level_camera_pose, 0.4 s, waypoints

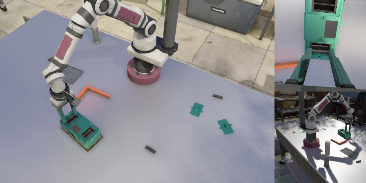R -288 862 587, 0 100 0, -65 0 -76, 43. Camera 936, -1 77 64, 100 1 0
R428715397500600500435500424043

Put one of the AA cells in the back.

R428717397500600500435500424037
